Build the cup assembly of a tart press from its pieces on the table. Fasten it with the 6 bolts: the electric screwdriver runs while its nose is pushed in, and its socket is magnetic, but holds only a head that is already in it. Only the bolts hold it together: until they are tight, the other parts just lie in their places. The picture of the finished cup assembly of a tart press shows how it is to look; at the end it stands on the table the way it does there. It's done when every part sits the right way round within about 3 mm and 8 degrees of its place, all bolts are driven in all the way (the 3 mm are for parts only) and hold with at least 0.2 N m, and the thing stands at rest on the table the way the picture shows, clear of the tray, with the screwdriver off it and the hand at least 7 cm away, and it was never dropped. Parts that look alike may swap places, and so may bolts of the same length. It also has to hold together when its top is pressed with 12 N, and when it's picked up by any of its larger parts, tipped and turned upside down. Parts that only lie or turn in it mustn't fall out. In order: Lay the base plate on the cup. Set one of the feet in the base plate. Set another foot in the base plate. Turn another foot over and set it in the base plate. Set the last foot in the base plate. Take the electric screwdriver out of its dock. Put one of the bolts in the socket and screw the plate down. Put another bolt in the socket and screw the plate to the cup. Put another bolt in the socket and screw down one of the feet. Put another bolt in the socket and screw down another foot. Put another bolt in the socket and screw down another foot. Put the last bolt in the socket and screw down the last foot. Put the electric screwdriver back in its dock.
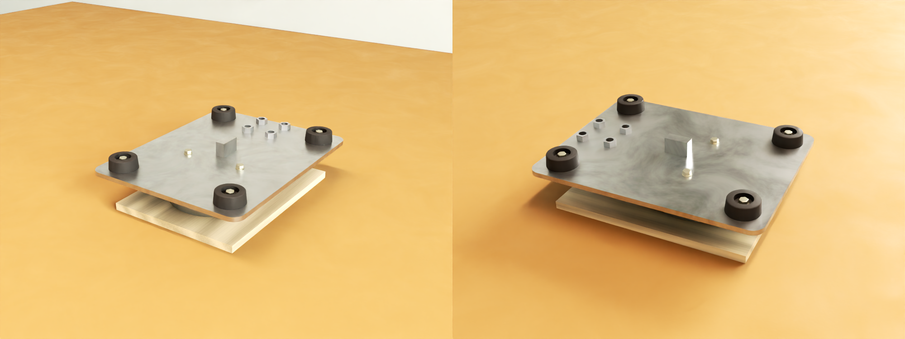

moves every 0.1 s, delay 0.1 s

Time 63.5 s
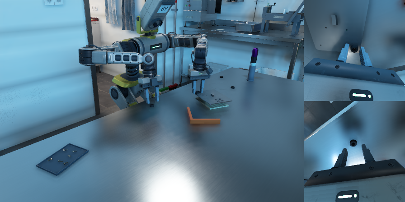C524 R502623525510598482587500550044e424565533 L563620551500600500402500478033e575563622

R499509500
R499513500e499507500
R500513500500500500493
R500509500
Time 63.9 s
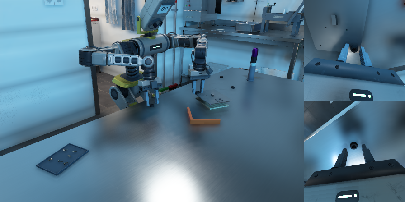C524 R502627525510598482587500550036e424567533 L563620551500600500402500478033e575564622

R500505500
hold
hold
R500500500500500500479
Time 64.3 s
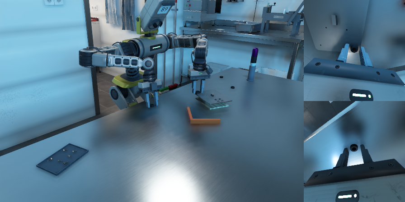C524 R502628525510598482587500550037e424567533 L563620551500600500402500478033e575564622

hold
hold
hold
R500500500500500500493
R500500500500500500504
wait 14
L500500500
R500496500 L500497500
R502490500 L501493501
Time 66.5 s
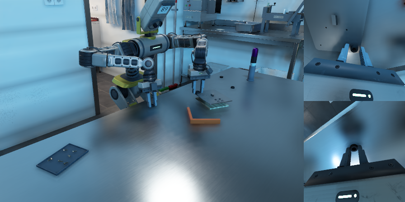C524 R502628525510598482587500550022e424567533 L563620551500600500402500478034e575564622

R506482500500499500500 L503488504500499500500
R512475499500497500500 L506487508500498500511
R521472498500495500500 L512487517500496500500
R530473497500494500500 L517490526500494500500e526487524
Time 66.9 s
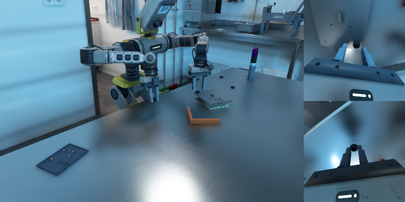C524 R507618525511598482585500553022e428563531 L565615554500600500403501475045e579561625

R539479496500493500500 L524493535500492500500
R545486496500492500500 L527497542500491500500
R550493495500491500500 L528499544500490501500
R553496495500491500500 L527499544501489501500
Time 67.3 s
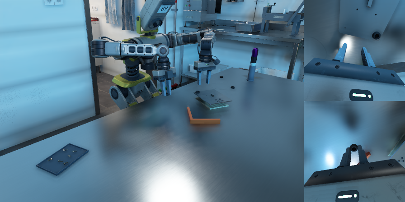C524 R525612523512598484578500562022e446553527 L576613571500600500407500463045e593557642

R553498495500491500500 L527499545501488500500
R553499495500491499500 L528499545501488500500
R553498495499491499500 L528499545500489500500
R552498495499492499500 L528499545500489500500e513498547
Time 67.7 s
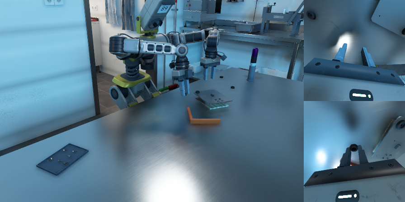C524 R548611521514598486569500572022e468551527 L588612590500600500415500448045e602557661

R552499495499492499500 L528499545501489500500
R550501495500492499500 L528499544501489500500
R543505495500492499500 L528499544501489500500
R534509495499494499500 L528499545500489500500
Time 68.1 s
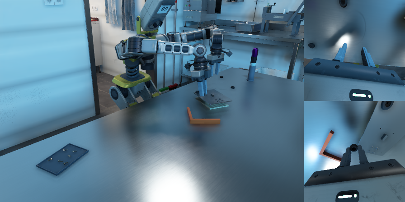C524 R569611519516598488560500580022e488554531 L600612609500600500425500434045e605557681

R522512496499496499500 L528499545500489500500
R513512498499497500500 L528500545501489500500e495504544
R506509498 L527502544501489500500
R501505499 L526504542500489500500
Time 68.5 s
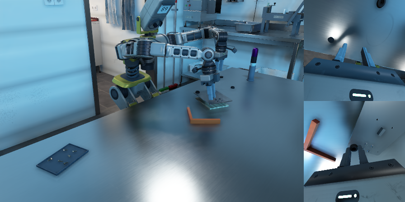C524 R576616519517598488556501583022e495557534 L611612628500600500436500423045e603560700

R499502499 L523511537500489500500
L519517531501491500500
L513521522501493500500
L509520514500495500500
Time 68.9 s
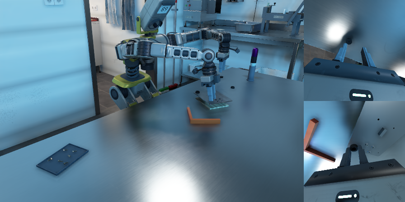C524 R575616518517598488556501583022e495558534 L620618642500600500447500415045e600565711

R500500500 L505516507500497500500
L503510504
hold
hold
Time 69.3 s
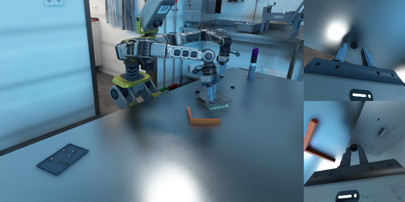C524 R575616518517598488556501583022e495558534 L621623644500600500450500414045e600567713

hold
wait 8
R500501500
R500503500
R500506499
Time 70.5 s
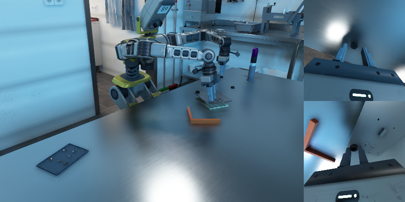C524 R575617518517598488556501583022e495558534 L621623644500600500450500414045e600567713

R500507499e501500500
R500505499
R500503500500500500505
hold
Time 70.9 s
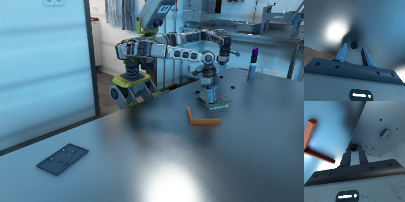C524 R575619518517598488556501583022e495558534 L621623644500600500450500414045e600566713

R500501500500500500514
R500501500500500500508
hold
hold
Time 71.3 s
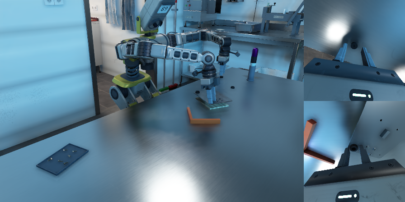C524 R575619518517598488556501583030e495558534 L621623644500600500450500414045e600566713

R500501500500500500503
hold
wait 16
L500501500
L500504500
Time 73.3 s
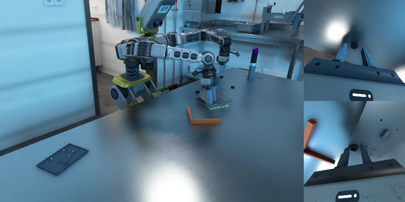C524 R575619518517598488557501583033e495558534 L621623644500600500450500414045e600566713

L499509501
L499513501
L499514501500500500492
L500510500
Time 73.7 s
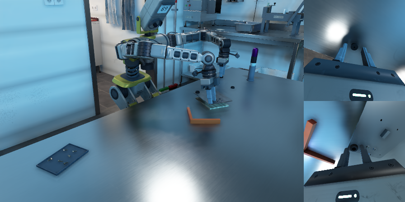C524 R575619518517598488556501583033e495558534 L621627644500600500450500414044e600568713

L500505500
hold
L500501500
L500500500500500500480
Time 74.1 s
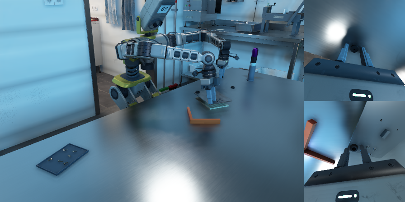C524 R575619518517598488556501583033e495558534 L621629644500600500449500414037e600568713

hold
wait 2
L501500500500500500493
L501500500500500500504
hold
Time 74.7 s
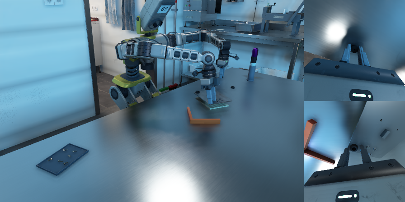C524 R575619518517598488556501583033e495558534 L621629644500600500450500414023e600568713

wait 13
R500499500 L499498499
R500496500 L499495499
R500491501501500500500 L497490496498499501500
R500487504501501499500 L493484492496499504500
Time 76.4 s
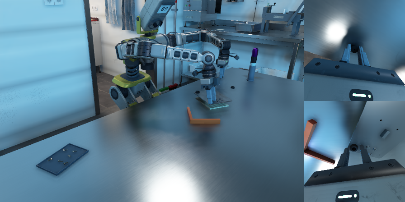C524 R575618518517598488556501583033e495558534 L620627644500600500450500414023e600568713

R499485510504505498509 L488480485492498508500
R498484516508510497500 L483478478488497512500
R497486522513515497500 L478479472484495516500e499497501
R497488529518520496500 L474480468481494519500
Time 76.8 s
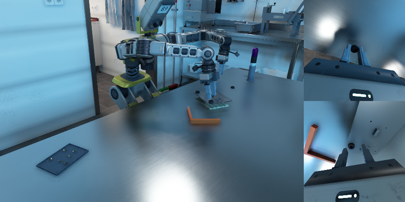C524 R575612523519598494564492576042e492555533 L615619637487598486454482413023e600566713

R497491533522524496500 L473479466479494521500
R497491534525526496500e484501493 L472479465479494523500
R496492535526527498500 L472479465479494524500
R496491534527527500500 L472479466479495524500
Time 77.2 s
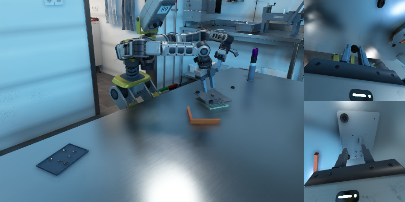C524 R573608537527595518585468542042e486556530 L603610622461581457474445421023e600569714

R497490534528526502500 L473478467479495524500
R497490533528525504500 L474477467480496524500e502509497
R497489533529524505500 L474477468480496524500
R497490533530523507500 L474479468480497525500
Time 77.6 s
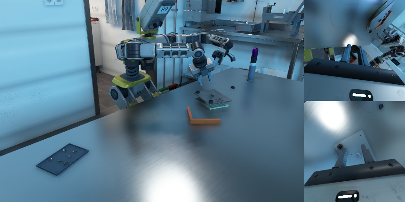C524 R572603552535583542593464493042e480558527 L592600608442547434502420440023e601573712

R496490533530521508500 L475483469482498523500
R496489533530519510500 L477485472485498520500
R495488532531518512500 L479488477489499516500
R496488532531517513500 L484493482492499511500
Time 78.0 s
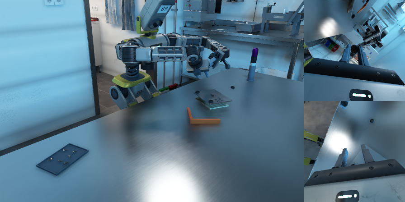C524 R570599566542565564588489453042e475563525 L581593595435510425531413461023e602582706

R497488531531515513500e493509498 L489497488495500506500
R500490531530513514500 L494499494e502501495
R504491528527510513500
R506493525522507511500
